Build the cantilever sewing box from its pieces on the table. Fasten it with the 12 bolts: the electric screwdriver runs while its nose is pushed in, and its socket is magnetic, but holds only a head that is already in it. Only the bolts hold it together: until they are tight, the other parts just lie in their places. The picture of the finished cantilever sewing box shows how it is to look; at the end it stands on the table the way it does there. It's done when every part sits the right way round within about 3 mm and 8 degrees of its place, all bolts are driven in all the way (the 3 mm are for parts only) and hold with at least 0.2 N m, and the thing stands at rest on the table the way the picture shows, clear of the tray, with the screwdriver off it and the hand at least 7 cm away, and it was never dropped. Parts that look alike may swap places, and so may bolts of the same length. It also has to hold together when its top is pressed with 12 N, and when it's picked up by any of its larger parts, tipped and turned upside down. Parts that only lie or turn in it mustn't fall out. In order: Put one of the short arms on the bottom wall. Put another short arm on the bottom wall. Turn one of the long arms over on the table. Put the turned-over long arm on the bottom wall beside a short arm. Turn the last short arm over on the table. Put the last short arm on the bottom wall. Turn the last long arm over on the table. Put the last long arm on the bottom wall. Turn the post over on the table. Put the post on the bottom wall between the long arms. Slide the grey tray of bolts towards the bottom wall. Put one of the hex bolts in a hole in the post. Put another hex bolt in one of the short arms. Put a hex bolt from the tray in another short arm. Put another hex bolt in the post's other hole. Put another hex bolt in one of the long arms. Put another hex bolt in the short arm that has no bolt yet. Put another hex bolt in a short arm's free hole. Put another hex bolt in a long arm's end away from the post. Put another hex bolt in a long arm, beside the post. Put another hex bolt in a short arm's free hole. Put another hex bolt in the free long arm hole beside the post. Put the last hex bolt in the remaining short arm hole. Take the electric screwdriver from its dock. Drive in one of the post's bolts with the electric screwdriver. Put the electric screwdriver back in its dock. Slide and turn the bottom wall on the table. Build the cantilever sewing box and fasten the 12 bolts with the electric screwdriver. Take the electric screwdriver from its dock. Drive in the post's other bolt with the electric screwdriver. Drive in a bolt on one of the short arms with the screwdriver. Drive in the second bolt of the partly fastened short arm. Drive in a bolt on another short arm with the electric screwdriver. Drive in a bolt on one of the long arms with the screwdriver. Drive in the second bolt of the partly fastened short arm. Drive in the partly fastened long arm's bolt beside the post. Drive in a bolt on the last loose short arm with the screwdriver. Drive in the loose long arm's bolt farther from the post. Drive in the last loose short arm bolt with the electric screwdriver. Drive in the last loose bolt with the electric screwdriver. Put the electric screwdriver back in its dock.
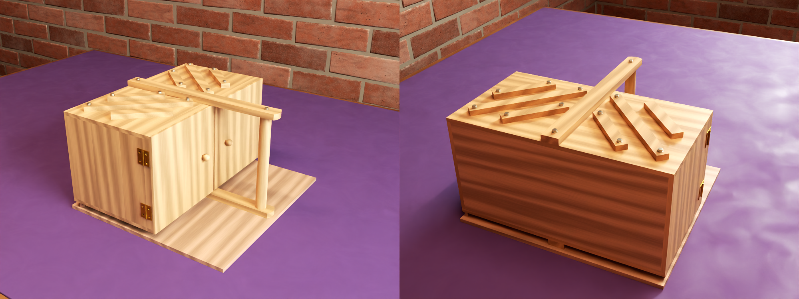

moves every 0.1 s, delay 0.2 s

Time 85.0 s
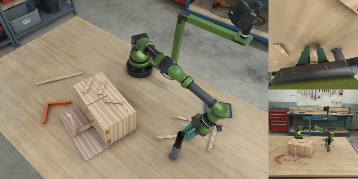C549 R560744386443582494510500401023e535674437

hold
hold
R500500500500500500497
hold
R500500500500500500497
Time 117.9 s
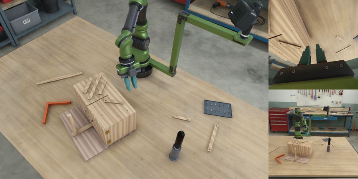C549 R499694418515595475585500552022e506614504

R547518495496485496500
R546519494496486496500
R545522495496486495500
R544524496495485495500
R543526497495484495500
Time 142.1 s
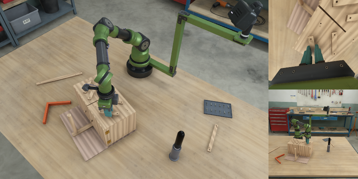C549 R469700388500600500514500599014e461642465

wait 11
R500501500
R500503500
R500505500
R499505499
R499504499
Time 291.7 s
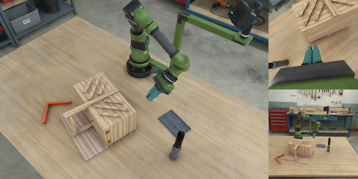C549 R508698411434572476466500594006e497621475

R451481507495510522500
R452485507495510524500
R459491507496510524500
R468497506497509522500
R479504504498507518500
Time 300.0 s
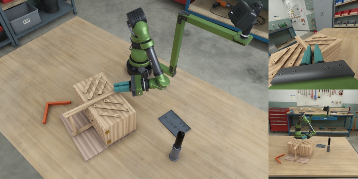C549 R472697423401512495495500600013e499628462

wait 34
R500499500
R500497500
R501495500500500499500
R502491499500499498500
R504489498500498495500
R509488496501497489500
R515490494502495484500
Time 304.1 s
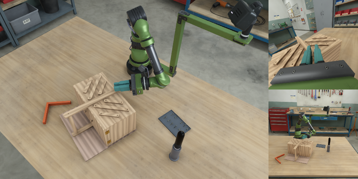C549 R473695423401514494494500600013e499627465

R524496492502493480500
R533502489503492477500
R540508487504492475500e495495513
R544512487505492475517
R546516487506492476500
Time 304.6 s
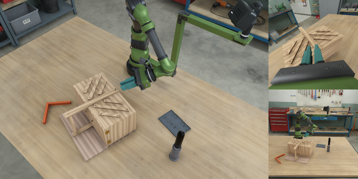C549 R486692418414548484482500598013e497620479

R547521487506492477500
R547526487506492478500e486512477
R546529487507493478500
R544531488508493479500
R542533490508493479500
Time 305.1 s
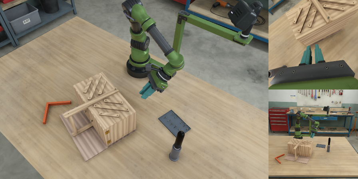C549 R511703412445581481468500595029e492624470

R540536491508493479500
R536539493509492479500e480532467
R529542496509493480500
R522542497508494483500
R516538499507495488500
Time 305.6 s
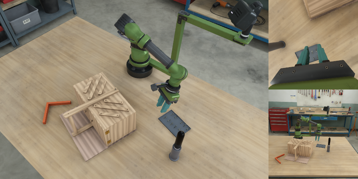C549 R531719407479597490456500590030e485636457

R511531500505497492500
R505521499502498495500e493518489
R501513499
R500506500
hold
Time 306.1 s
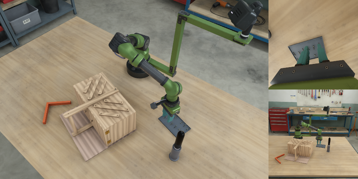C549 R539738406500600500449500586030e479651446

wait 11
R500500500500500500481
R500502500
R500505500
R500508500500501500500
R500509500
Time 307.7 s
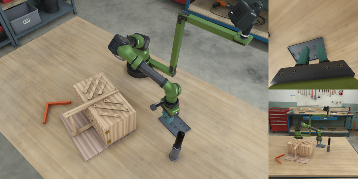C549 R539739406500600500449500586029e479651445

R499509500
R499508500
R499506500
R499505500
R499505500
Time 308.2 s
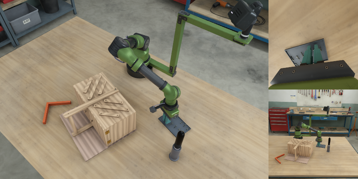C549 R539744406500600500450500587011e479653444

R500504500
R500503500
hold
R500501500500500500489
hold
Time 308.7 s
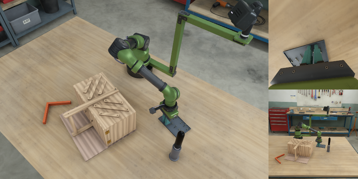C549 R538745406500600500450500587011e479654443

hold
R500501499
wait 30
R500500500
R500498500
R497493499499500503500
R494488499497501506500
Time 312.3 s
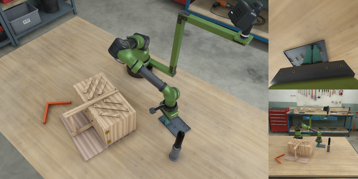C549 R538745406500600500450500587006e479654443

R489481498494501511500
R484474498491500515500e516474513
R477467497490501519500
R471462495489501520500
R469458495489501520500
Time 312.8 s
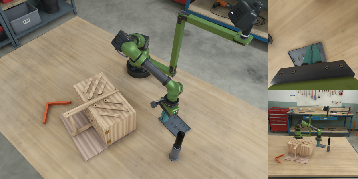C549 R532735405482598489451500587006e486642450

R468456495490501519500
R467456495491501518500e512477526
R465456495491501518500
R464457494491501518500
R465457494491501518500
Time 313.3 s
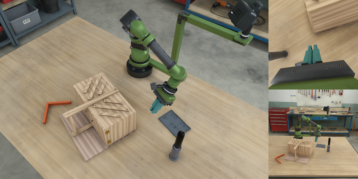C549 R515712402449581472452500588006e494627465

R465459495490501520500
R465462496489501521500
R465469497488501522500
R466476498488501523500e503499501
R473488498489501522500
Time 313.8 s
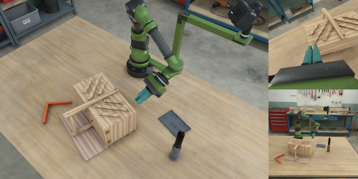C549 R496690399424551460454500589006e499621476

R479501499490501519500
R488511499493500515500
R493515499496500510500
R497514500498500505500
R499510501499500501500
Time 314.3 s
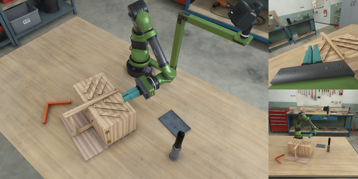C549 R484688399412517455455500589006e501624469

hold
hold
hold
hold
hold
hold
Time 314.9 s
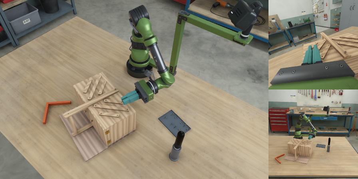C549 R484692399412513455455500589006e502627465

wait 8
R499501502
R497501505
R495501508
R494502510
R495503510
R496503509
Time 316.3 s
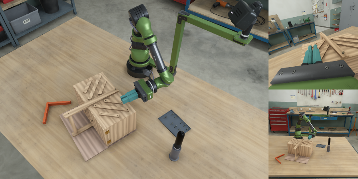C549 R482692401412512455455500589006e501626466

R497503506
R498504503
R499504501
R500503500
R501502500
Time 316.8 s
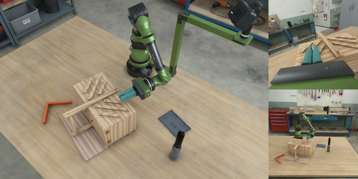C549 R480694404412512455455500589006e501625467

R501502500
R500502500
hold
R500501500
hold
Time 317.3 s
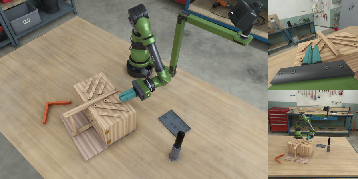C549 R480695404412512455455500589006e501626466

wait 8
R500501500
R500503500
R501503500
R501503500
R500503500
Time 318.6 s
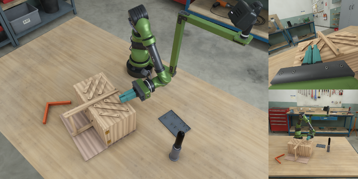C549 R480696404412512455455500589006e501626465

R500503500
hold
hold
R500502500
hold
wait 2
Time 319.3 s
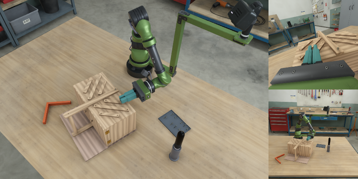C549 R481697404411512455455501589006e501627464

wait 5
R500502501
hold
R499502500
hold
R499501499
hold
R500501499
hold
R501501499
R501501500
hold
R501501501
R500501501
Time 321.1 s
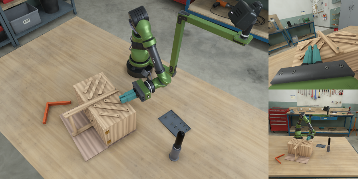C549 R481697405411512455455500589006e501627464

hold
R500501500
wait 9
R500501500500500500515
R500500500500500500507
hold
hold
hold
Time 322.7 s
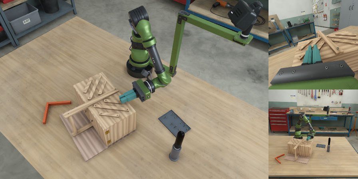C549 R481697405411512455455500589006e501627464

hold
hold
hold
hold
hold
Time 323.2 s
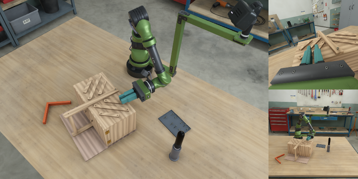C549 R481697405412512455455500589013e501627464

hold
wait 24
R500498500
R500496500
R501493500501500498500e495496507
R503490500502499497500
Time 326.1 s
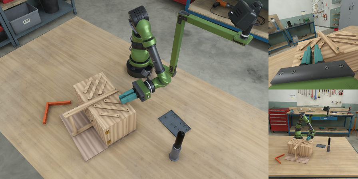C549 R481697405412512455455500589013e501627464

R507489500504499493500
R513489500506498488500
R521493501509498483500
R530498502511497480500
R539505502512496478500
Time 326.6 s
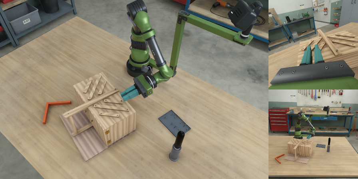C549 R485692405415528455453500588013e499621476

R545511502513496478517
R548516502513497478500
R549520503512497479500e492507484
R548524504512497480500
R546527505513498481500
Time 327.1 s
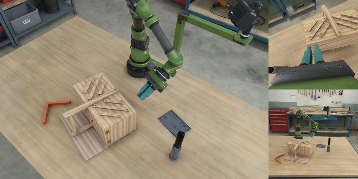C549 R508696406438568461447500585013e498620478

R545529504513497482500
R544531504512497482500
R542534504512497481500
R538537504513497481500
R533539504513497482500e485532466
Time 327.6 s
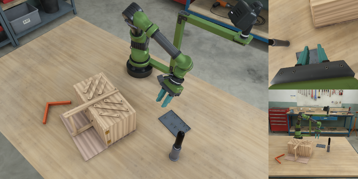C549 R530710408464590476443499582030e495627465

R527542504512497483500
R519540503509498487500
R511534502506499491500
R506525502504499494500
R502516501
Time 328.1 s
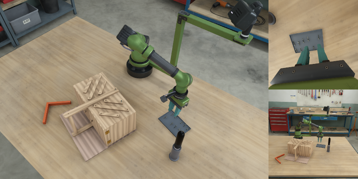C549 R547731410494600496439499579030e489643448

R500508500
R500503500
hold
hold
hold
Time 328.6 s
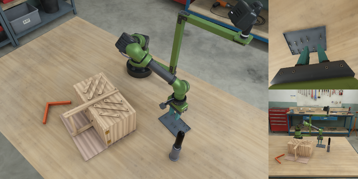C549 R549739411500600500438500579030e487648445

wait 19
R500501500500500500481
R500503500
R500505501
R500508501500499500500
R500509500
R500508500500499500500
